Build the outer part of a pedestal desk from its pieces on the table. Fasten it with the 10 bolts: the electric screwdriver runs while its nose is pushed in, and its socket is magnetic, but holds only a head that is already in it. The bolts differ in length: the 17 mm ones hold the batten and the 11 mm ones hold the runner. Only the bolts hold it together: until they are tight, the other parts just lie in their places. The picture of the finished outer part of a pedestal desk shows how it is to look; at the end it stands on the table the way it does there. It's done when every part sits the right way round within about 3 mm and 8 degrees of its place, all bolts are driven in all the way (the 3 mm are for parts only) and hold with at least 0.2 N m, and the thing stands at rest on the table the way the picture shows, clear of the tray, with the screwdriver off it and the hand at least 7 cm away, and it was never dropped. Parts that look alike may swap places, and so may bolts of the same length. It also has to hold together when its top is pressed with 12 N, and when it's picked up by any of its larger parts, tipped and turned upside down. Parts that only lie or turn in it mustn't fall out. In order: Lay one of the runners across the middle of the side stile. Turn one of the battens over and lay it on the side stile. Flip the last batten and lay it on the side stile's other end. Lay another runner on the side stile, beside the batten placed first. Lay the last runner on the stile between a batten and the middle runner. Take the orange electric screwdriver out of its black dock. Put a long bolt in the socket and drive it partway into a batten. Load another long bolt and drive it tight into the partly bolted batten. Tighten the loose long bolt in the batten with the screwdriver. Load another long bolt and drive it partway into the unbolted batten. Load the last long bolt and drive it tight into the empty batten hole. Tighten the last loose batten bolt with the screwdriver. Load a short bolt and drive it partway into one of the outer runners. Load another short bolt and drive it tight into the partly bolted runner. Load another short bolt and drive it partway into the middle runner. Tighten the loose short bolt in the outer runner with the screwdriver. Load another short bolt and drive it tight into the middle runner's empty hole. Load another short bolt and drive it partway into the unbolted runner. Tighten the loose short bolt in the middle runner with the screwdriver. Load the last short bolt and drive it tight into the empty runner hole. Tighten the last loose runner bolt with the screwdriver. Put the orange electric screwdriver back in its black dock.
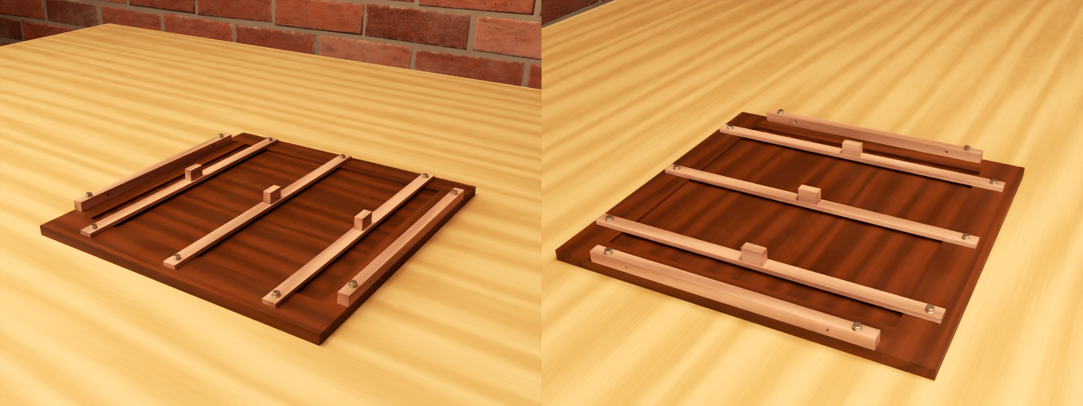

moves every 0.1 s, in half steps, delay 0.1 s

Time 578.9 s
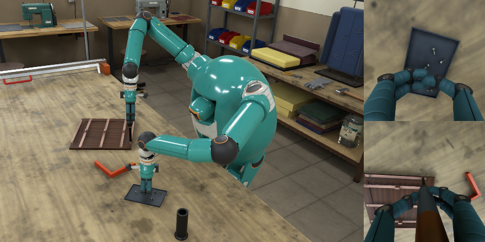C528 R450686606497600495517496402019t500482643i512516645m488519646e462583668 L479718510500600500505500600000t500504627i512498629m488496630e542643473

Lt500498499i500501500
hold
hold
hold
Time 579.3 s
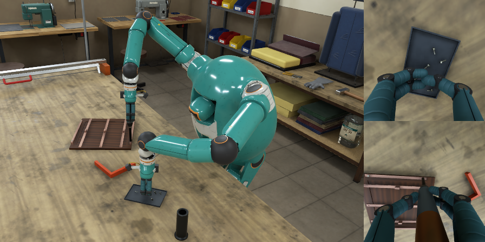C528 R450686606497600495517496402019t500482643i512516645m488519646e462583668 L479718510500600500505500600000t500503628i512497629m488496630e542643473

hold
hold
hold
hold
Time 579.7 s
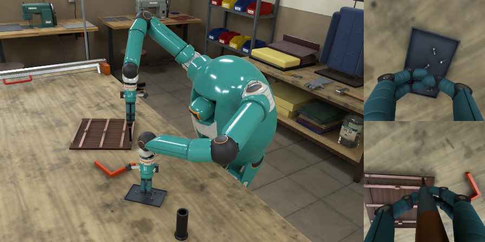C528 R450686606497600495517496402019t500482643i512516645m488519646e462583668 L479718510500600500505500600000t500503628i512497629m488496630e542643473

hold
hold
hold
hold
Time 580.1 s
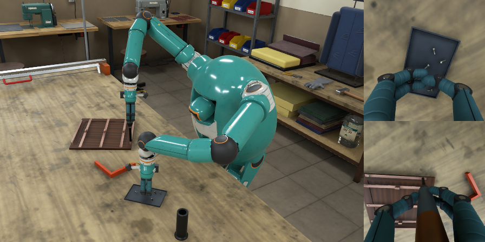C528 R450686606497600495517496402019t500482643i512516645m488519646e462583668 L479718510500600500505500600000t500503628i512497629m488496630e542643473

hold
hold
hold
hold
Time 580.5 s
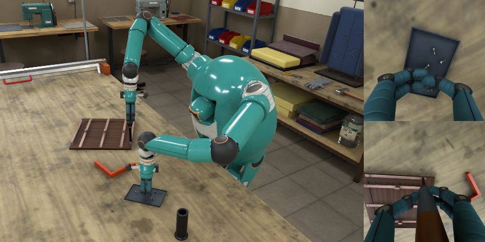C528 R450686606497600495517496402019t500482643i512516645m488519646e462583668 L479718510500600500505500600000t500503628i512497629m488496630e542643473

hold
hold
hold
hold
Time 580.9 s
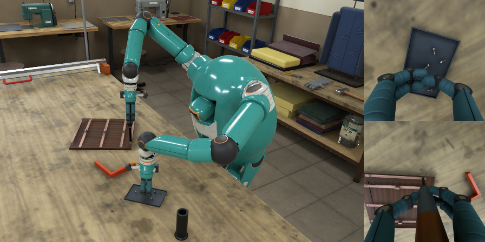C528 R450686606497600495517496402019t500482643i512516645m488519646e462583668 L479718510500600500505500600000t500503628i512497629m488496630e542643473

hold
hold
hold
hold
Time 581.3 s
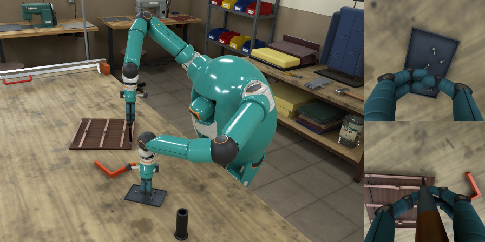C528 R450686606497600495517496402019t500482643i512516645m488519646e462583668 L479718510500600500505500600000t500503628i512497629m488496630e542643473

hold
hold
hold
hold
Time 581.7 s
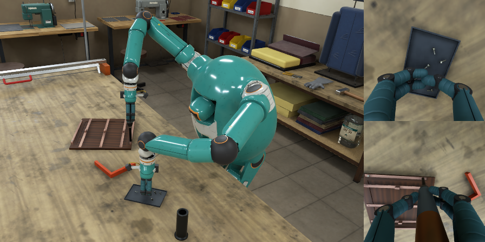C528 R450686606497600495517496402019t500482643i512516645m488519646e462583668 L479718510500600500505500600000t500503628i512497629m488496630e542643473

hold
hold
hold
hold
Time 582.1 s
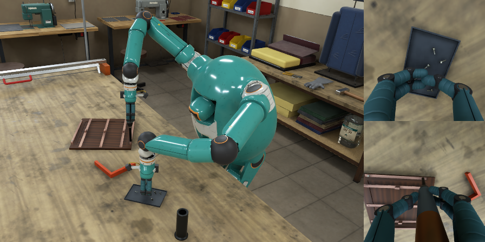C528 R450686606497600495517496402019t500482643i512516645m488519646e462583668 L479718510500600500505500600000t500503628i512497629m488496630e542643473

hold
hold
hold
hold
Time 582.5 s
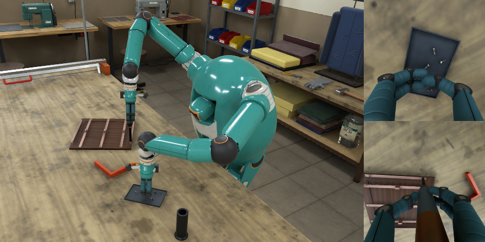C528 R450686606497600495517496402019t500482643i512516645m488519646e462583668 L479718510500600500505500600000t500503628i512497629m488496630e542643473

hold
hold
hold
hold
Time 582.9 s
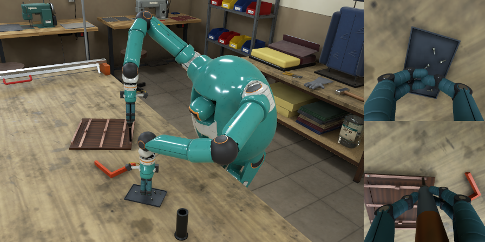C528 R450686606497600495517496402019t500482643i512516645m488519646e462583668 L479718510500600500505500600000t500503628i512497629m488496630e542643473

hold
hold
hold
hold
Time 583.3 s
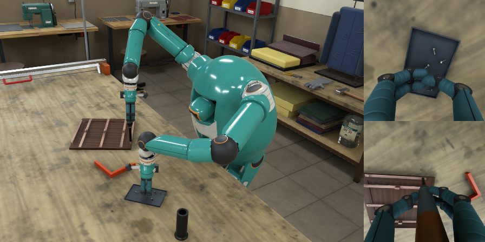C528 R450686606497600495517496402019t500482643i512516645m488519646e462583668 L479718510500600500505500600000t500503628i512497629m488496630e542643473

hold
hold
hold
hold
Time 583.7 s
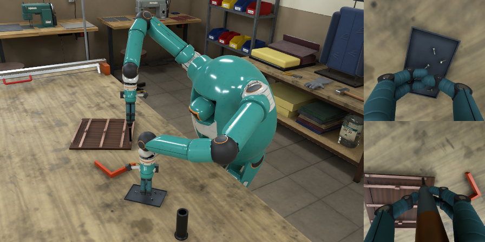C528 R450686606497600495517496402019t500482643i512516645m488519646e462583668 L479718510500600500505500600000t500503628i512497629m488496630e542643473

hold
hold
hold
hold
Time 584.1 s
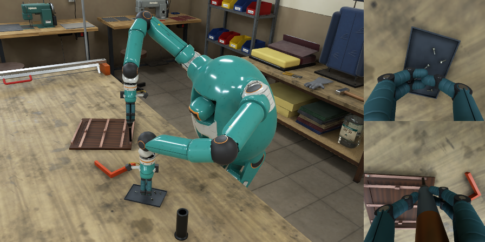C528 R450686606497600495517496402019t500482643i512516645m488519646e462583668 L479718510500600500505500600000t500503628i512497629m488496630e542643473

hold
hold
hold
hold
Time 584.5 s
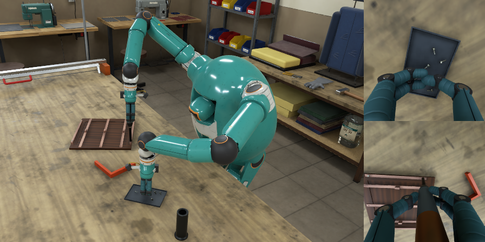C528 R450686606497600495517496402019t500482643i512516645m488519646e462583668 L479718510500600500505500600000t500503628i512497629m488496630e542643473

hold
hold
hold
hold
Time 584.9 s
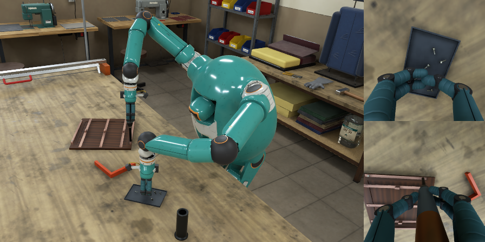C528 R450686606497600495517496402019t500482643i512516645m488519646e462583668 L479718510500600500505500600000t500503628i512497629m488496630e542643473

hold
hold
hold
hold
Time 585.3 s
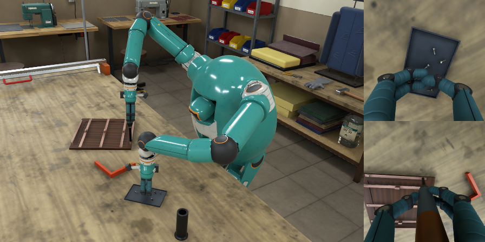C528 R450686606497600495517496402019t500482643i512516645m488519646e462583668 L479718510500600500505500600000t500503628i512497629m488496630e542643473

hold
hold
hold
hold
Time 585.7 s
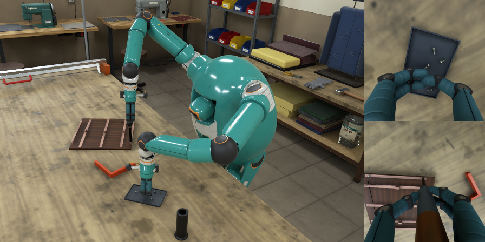C528 R450686606497600495517496402019t500482643i512516645m488519646e462583668 L479718510500600500505500600000t500503628i512497629m488496630e542643473

hold
hold
hold
hold
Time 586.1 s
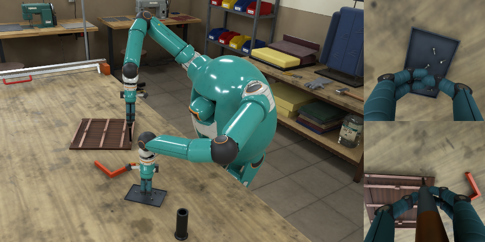C528 R450686606497600495517496402019t500482643i512516645m488519646e462583668 L479718510500600500505500600000t500503628i512497629m488496630e542643473

hold
hold
hold
hold
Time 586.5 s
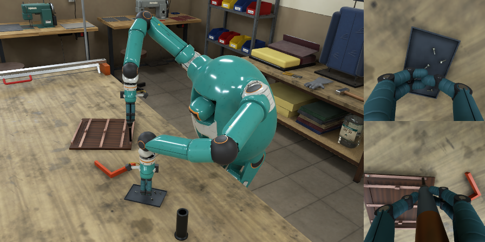C528 R450686606497600495517496402019t500482643i512516645m488519646e462583668 L479718510500600500505500600000t500503628i512497629m488496630e542643473

hold
hold
hold
hold
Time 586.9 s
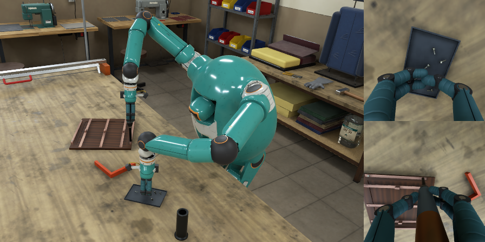C528 R450686606497600495517496402019t500482643i512516645m488519646e462583668 L479718510500600500505500600000t500503628i512497629m488496630e542643473

hold
hold
hold
hold
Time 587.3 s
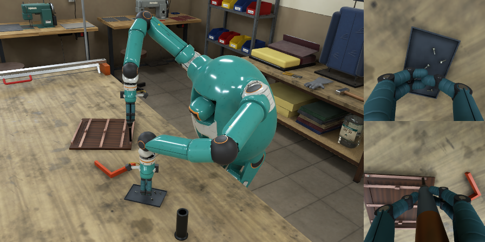C528 R450686606497600495517496402019t500482643i512516645m488519646e462583668 L479718510500600500505500600000t500503628i512497629m488496630e542643473

hold
hold
hold
hold
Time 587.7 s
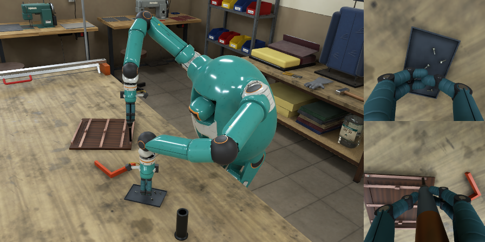C528 R450686606497600495517496402019t500482643i512516645m488519646e462583668 L479718510500600500505500600000t500503628i512497629m488496630e542643473

hold
hold
hold
hold
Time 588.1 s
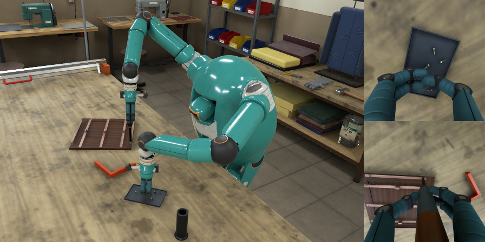C528 R450686606497600495517496402019t500482643i512516645m488519646e462583668 L479718510500600500505500600000t500503628i512497629m488496630e542643473

hold
hold
hold
hold
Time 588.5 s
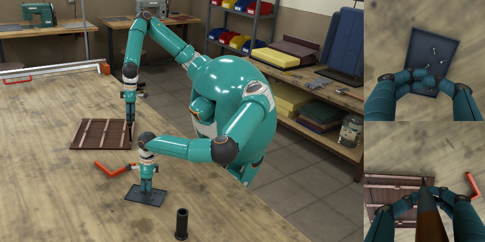C528 R450686606497600495517496402019t500482643i512516645m488519646e462583668 L479718510500600500505500600000t500503628i512497629m488496630e542643473

hold
hold
hold
hold
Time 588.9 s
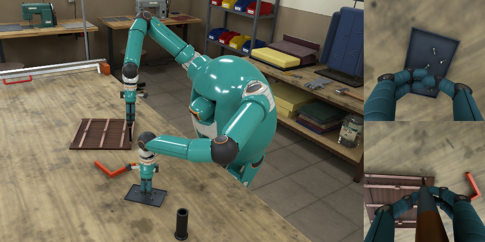C528 R450686606497600495517496402019t500482643i512516645m488519646e462583668 L479718510500600500505500600000t500503628i512497629m488496630e542643473

hold
hold
hold
hold
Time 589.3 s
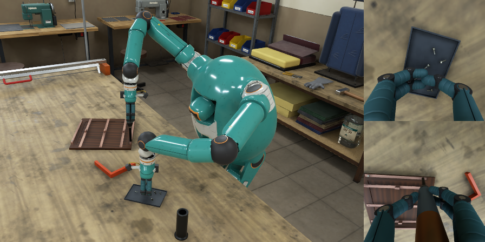C528 R450686606497600495517496402019t500482643i512516645m488519646e462583668 L479718510500600500505500600000t500503628i512497629m488496630e542643473

hold
hold
hold
hold
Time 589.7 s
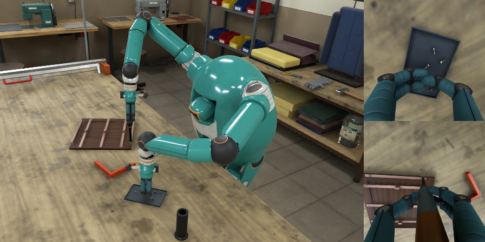C528 R450686606497600495517496402019t500482643i512516645m488519646e462583668 L479718510500600500505500600000t500503628i512497629m488496630e542643473

hold
hold
hold
hold
